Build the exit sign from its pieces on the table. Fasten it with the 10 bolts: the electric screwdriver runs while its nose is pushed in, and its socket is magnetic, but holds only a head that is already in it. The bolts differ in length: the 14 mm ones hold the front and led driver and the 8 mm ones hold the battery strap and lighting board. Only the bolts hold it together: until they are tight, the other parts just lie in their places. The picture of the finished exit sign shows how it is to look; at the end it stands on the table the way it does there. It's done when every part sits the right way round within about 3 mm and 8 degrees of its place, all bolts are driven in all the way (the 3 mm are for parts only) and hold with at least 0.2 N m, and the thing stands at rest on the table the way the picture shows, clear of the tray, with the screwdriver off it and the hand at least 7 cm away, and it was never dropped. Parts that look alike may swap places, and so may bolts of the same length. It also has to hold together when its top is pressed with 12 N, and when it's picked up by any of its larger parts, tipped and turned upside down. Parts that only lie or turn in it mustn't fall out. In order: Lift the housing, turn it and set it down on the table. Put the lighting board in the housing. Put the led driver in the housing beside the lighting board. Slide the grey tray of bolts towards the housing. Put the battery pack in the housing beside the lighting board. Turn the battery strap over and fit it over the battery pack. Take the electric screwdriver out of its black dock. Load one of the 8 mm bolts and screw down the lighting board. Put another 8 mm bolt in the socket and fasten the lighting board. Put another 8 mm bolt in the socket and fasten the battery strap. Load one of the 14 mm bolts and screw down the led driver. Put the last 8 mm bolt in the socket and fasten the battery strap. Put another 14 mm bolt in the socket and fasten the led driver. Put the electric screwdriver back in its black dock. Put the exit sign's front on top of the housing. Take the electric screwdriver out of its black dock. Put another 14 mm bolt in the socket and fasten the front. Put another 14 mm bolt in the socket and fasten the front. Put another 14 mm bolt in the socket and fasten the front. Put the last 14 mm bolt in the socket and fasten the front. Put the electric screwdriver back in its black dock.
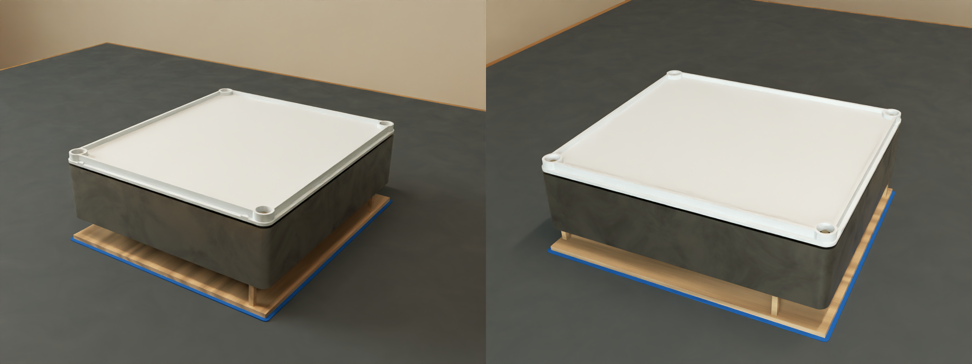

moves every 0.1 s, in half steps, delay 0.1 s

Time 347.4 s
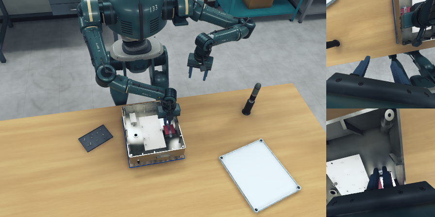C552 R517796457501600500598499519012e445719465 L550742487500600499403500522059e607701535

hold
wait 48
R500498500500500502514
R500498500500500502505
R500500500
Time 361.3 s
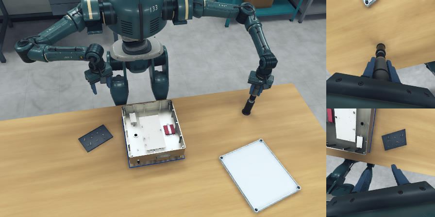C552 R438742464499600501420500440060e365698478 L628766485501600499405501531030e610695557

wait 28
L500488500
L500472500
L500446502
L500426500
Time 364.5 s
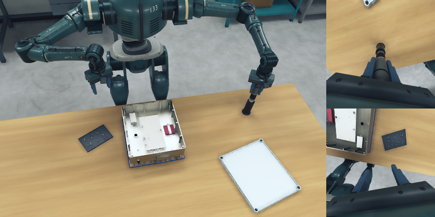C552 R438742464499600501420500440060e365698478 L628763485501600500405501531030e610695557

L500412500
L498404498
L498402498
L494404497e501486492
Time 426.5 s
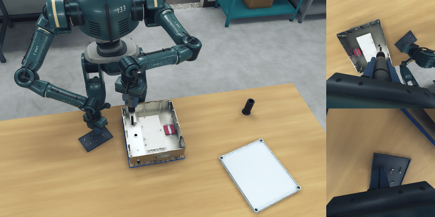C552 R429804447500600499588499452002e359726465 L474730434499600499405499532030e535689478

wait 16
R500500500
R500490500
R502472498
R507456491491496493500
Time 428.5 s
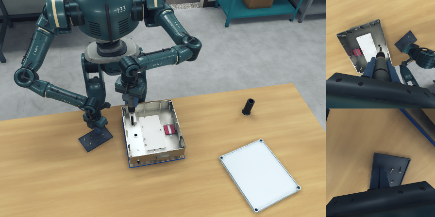C552 R429803447500600499588500452002e359726464 L474731434499600499405499532030e535689478

R512448483479490484500
R519454470462482472500
R526462458447476461500
R528466458440468458500
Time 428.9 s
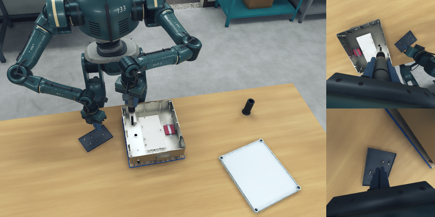C552 R432793442515597480590478463002e352722465 L474730434499600499405499532030e535689478

R530466459437464460500
R527470466443452467500
R522476478450438477500
R519480486453432486500 L490498497500504500500
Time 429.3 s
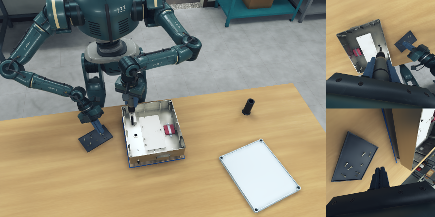C552 R437786434550574454585447507002e341722473 L474730434499600499405499532030e535689478

R517480486455432490500 L476496494500506500500
R515480487451434489500 L459496490500510500500
R513480489447436487500 L443498487498514500500
R515480493445440485500 L429500483498518500500
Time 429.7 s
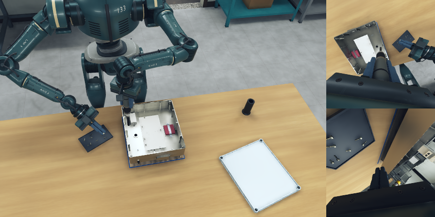C552 R441782432576553463563454563002e337717474 L468730433499600500407499537030e531688476

R515478491442446480500 L421498481500520500500
R513480493442454480500 L418498478500520500500
R509482495446460481500 L419500480500520500500
R509484495457470484500 L437508486498516500500
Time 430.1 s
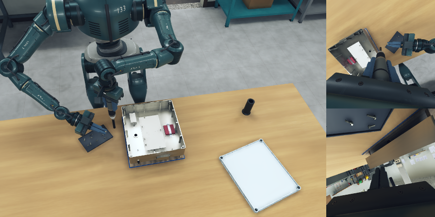C552 R443778430593530477529483594002e337724479 L451730429499600500413500550030e516688471

R506490497471480487500 L461516490498510502500
R506494501485488493500 L482516494
R502496500494496497500
L500500500
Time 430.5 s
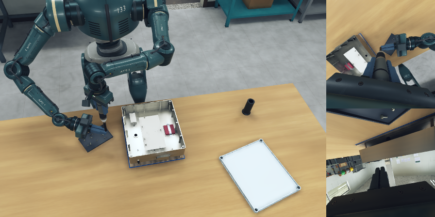C552 R444776430597519486514500599002e341730481 L444733427499600499417500555030e506688470

R500500500
hold
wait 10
L500500504
L499502510
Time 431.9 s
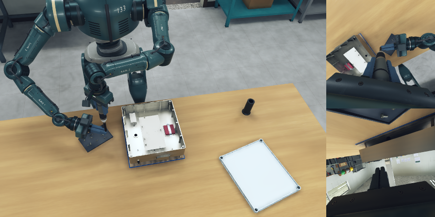C552 R444776430597519485515500599002e341730481 L444733427499600499417499555030e506689470

L501502512
L501500508
hold
hold
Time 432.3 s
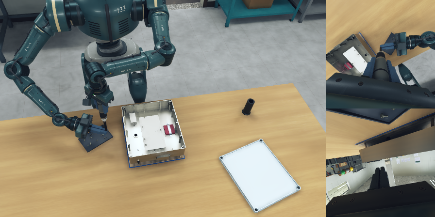C552 R444776430597519485515500599002e341730481 L444734429499600499417500555030e508689470

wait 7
L500502500
L500506500e498496500
Re500494496 L500508500502472500500
L500504500500434500500e498500500
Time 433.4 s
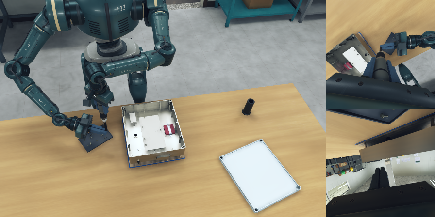C552 R444776429597519486515499599002e341730481 L444735429499600499417499555030e508689470

Re494504495 L498502500500412500500
L500496498500406500500e498498500
Re496506500 L500500500502406500500
L500496498500406500500e500498500
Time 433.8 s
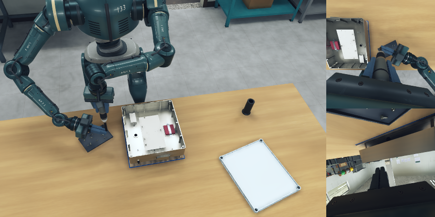C552 R444776429597519485515499599002e341729480 L444735428499600499400499493030e507691470

R500502502 L500502500500404500500
L498494498500404500500
L500500500500404500500
L500498500500406500500e502502500
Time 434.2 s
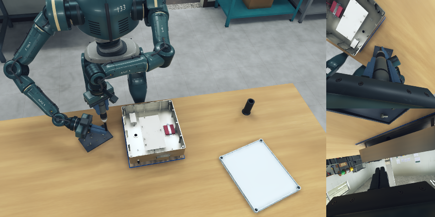C552 R444776430597519485515500599002e341729480 L445735428500600500422500437030e507691470

L500498500500432500500
L500498500498470500500
hold
hold
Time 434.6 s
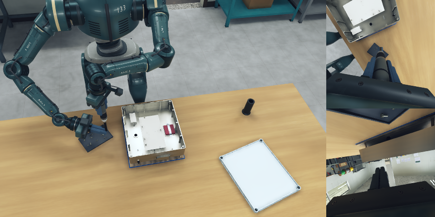C552 R444776429597519485515500599001e341729480 L445735429500600500460499408030e507692470

hold
hold
hold
hold
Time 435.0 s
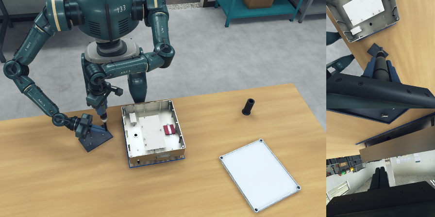C552 R444776429597519485515500599001e341729480 L445735429500600500460500408030e507692470

hold
hold
hold
hold
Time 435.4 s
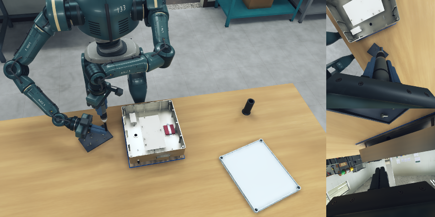C552 R444776429597519485515500599002e341729480 L445735429500600500460500408030e507692470

hold
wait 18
R500502500500500500514
R500502500500500500508
R500500500
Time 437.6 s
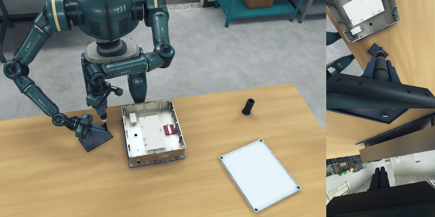C552 R444776430597519485515500599007e341729480 L445735429500600499460499408030e507692470

hold
hold
R486498501500498502500 L504490498500504500500
R470494503 L512476497500508500500
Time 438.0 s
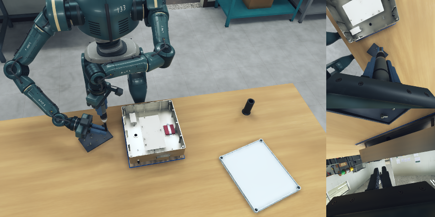C552 R444776430597519485515499599010e341729480 L445735429500600499460499408030e507692470

R465500509491484515500 L539478494500524500500
R473514514479466534500 L569490490500544500500
R481522512471452548500 L590502486500558500500
R483528512471446552500 L596504485500564500500
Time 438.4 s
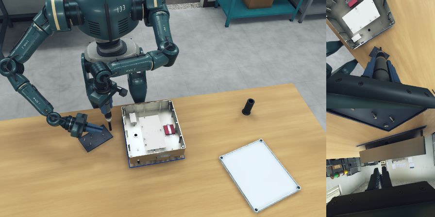C552 R438777431595530495502508600010e338722477 L453732427500600499444499417030e513690471

R481526510471440550500 L596504487500566500500
R481526510475436548500 L595504489500566498500e564494522
R479528508479446556500e554442439 L595504489500564498500
R475530508482462565500 L596504487500564498500
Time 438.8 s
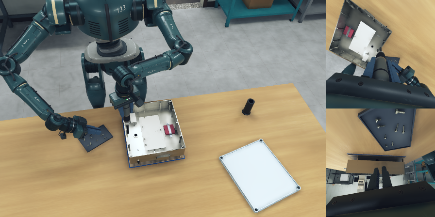C552 R434782433574563523456520587010e344710464 L473734424500600499412499452030e527691475

R474528500481490571500 L595504489500566500500
R474530498481518573500 L597510491500566500500
R476528494478536568500 L595510491500564500500
R476530494474540562500e571468472 L589514490500562498500
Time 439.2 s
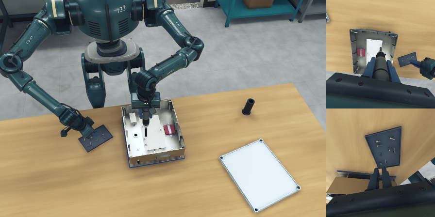C552 R429788434537590522439506579010e357696453 L491735422500600499400500492030e539690481

R482536494478532544500e551512487 L565526492500546498500
R492544497488518525500 L535542495500526500500
R496536498495508510500 L512552499500510500500
L504552498
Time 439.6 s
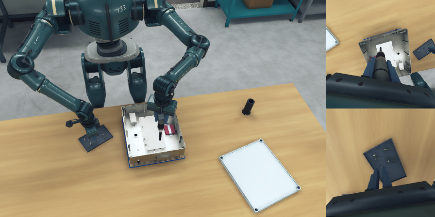C552 R425796433502600502460499591010e369695449 L507741420500600500405500531030e545692485

R500502502 L500544500
R500500502500500500500 L498532500
L498520500
hold
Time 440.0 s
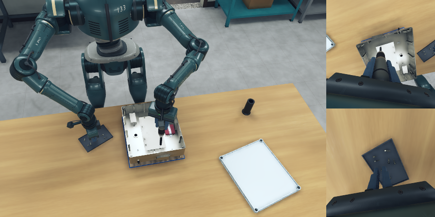C552 R425798433501600501461500592010e370696449 L508751420500600500405500532030e544697486

hold
hold
hold
hold
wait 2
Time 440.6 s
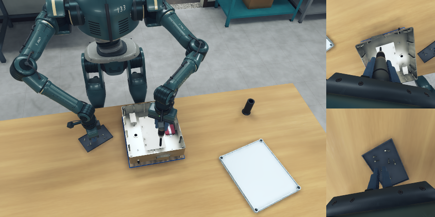C552 R425798433501600501461499592010e370696449 L507752420500600499405500532030e544697486

hold
hold
hold
hold
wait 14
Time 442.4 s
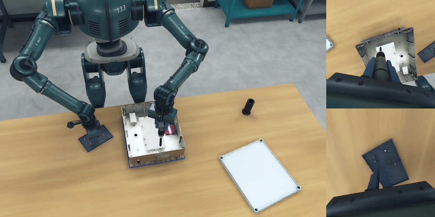C552 R425798433501600501461499592010e370696449 L507752420500600499405500531030e544697486

hold
hold
hold
hold
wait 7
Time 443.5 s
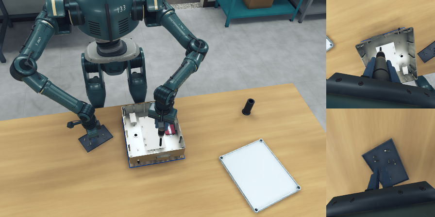C552 R425798433501600501461499592010e370696449 L507752420500600499405500531030e544697486

L500504500
L498508500
L498508500
L500506500
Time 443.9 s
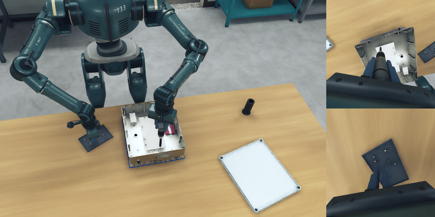C552 R425798433501600501461500592010e370696449 L507753419500600500405500532030e544698486

L500504500
L500504498
hold
hold
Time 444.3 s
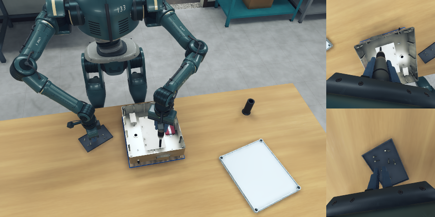C552 R425798433501600501461500592010e370696449 L507755419500600500405500532030e544699486

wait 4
L500498500498500498500
hold
hold
L502502498
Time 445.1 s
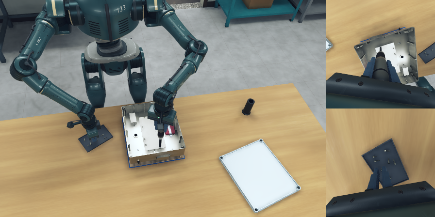C552 R425798433501600501461500592010e370696449 L507755419500600500405500532030e544699485

L502504498
L500504500
hold
hold
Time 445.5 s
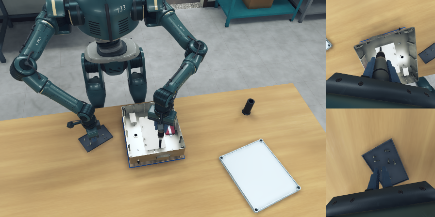C552 R425798433501600501461500592010e370696449 L507755419500600500405500532030e543699485

hold
hold
hold
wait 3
L502504498
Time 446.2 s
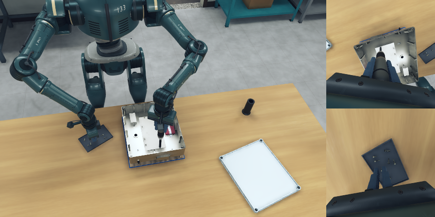C552 R425798433501600501461500592010e370696449 L507755419500600500405500532030e544699486

L502506498
L502508498
L500510500
hold
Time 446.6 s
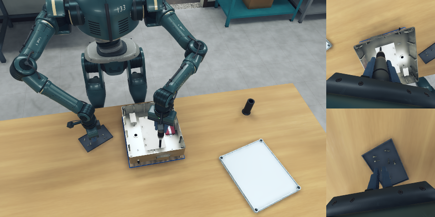C552 R425798433501600501461500592010e370696449 L507756419500600500405500531030e543699486

L502508500
L502510498
hold
hold
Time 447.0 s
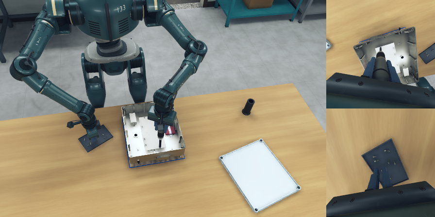C552 R425798433501600501461500592010e370696449 L507756419500600500405500531030e543699486

L502510500
hold
hold
L502510498
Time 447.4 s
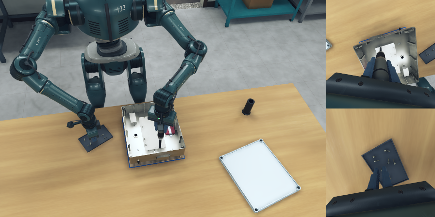C552 R425798433501600501461500592010e370696449 L507756419500600500405500531030e543700486

L502512498
hold
hold
hold
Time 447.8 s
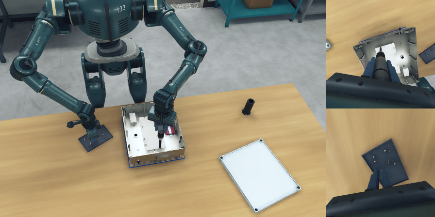C552 R425798433501600501461500592010e370696449 L507757419500600500405500531030e543700485

hold
L500512500
hold
hold
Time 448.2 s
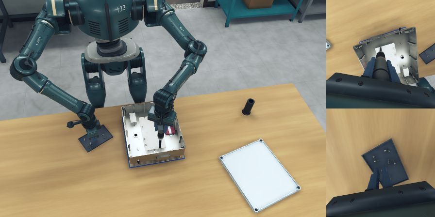C552 R425798433501600501461500592010e370696449 L507757419500600500405500531030e543700485

hold
hold
L502512498
hold
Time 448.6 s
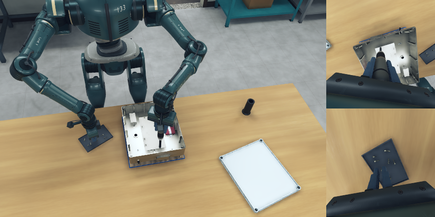C552 R425798433501600501461500592010e370696449 L507757419500600500405500531030e543700485

hold
hold
hold
hold
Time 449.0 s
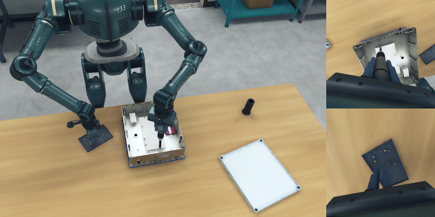C552 R425798433501600501461500592010e370696449 L507757419500600500405500531030e543700485

hold
hold
hold
Le473598514
hold
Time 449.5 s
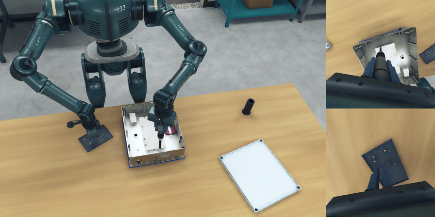C552 R425798433501600501461500592010e370696449 L507757419500600500405500531030e543700485

L504512500
hold
hold
hold
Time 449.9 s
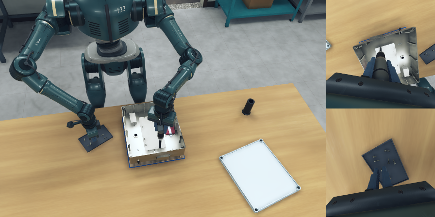C552 R425798433501600501461500592010e369696449 L507757419500600500405500531030e540712487

hold
hold
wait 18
R502510500500504500500 L502498500
R502522500500508500500 L502482500
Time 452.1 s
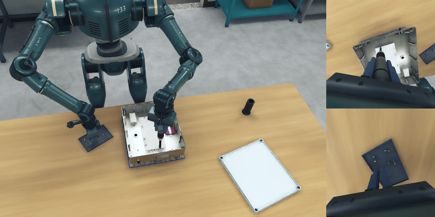C552 R425798433501600501461500592010e369696449 L507757419500600499405500531030e540712487

R500526502500508500500 L502458498
R500520502 L502426498
R500514502500502500500 L492408503e505452486
R500512500 L483406506e509436487
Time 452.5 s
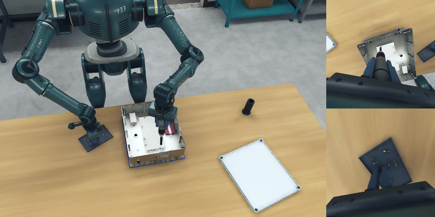C552 R425802433501600501465500594010e370699450 L508749419501600499405501531030e540708486

L458428516e509434489
L429458531e499450490
L410480542e491464489
L405486545498502502500e483474486
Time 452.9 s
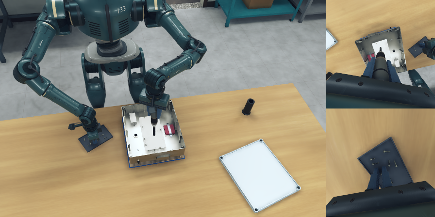C552 R425804433501600501465499594010e371700450 L497734424501600499405501531030e541696483

L409490546
L418486541e476478482
L437490528
L460492516
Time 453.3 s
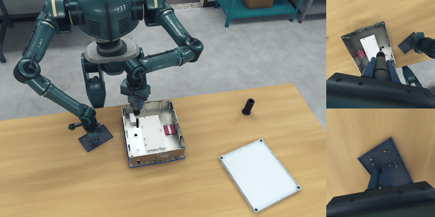C552 R425804433500600501465499594010e372700450 L480732432500600498405501532030e537692480

L479494508500500500500
L494496503
hold
hold
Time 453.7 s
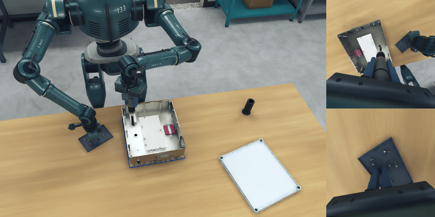C552 R425804433501600501465499594010e371700450 L474731434500600498405501532030e535691478

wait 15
R500500500500500500491
hold
hold
hold
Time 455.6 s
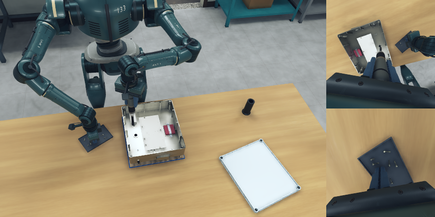C552 R425804433501600501465499594003e371700450 L474731434500600498405501532030e535691478

hold
hold
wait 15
R500492500
R500476500
